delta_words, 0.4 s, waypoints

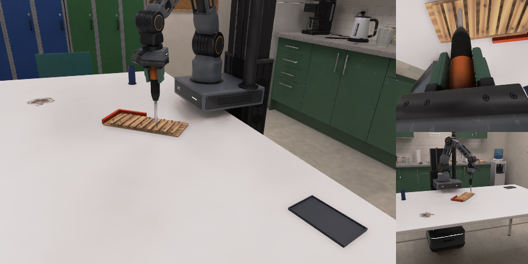R -143 263 1041, 5 99 9, -97 3 24, 33. Base. Camera 469, 1 41 91, 100 -3 0

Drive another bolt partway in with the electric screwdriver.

R left 2 down 5 away 9 tipnear 2 ccw 1 tipright 1 close 33 B500500500
